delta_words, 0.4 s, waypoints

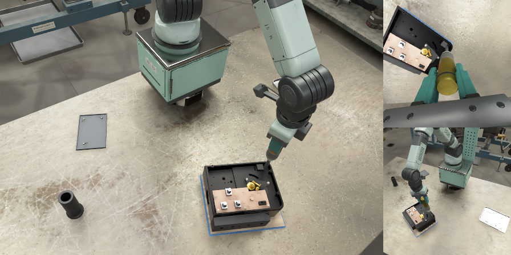R 264 576 404, 13 98 14, 59 -19 79, 33. Camera 829, 6 80 60, 100 -8 0

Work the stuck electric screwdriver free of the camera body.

R right 5 up 2 away 6 tipaway 0 close 33
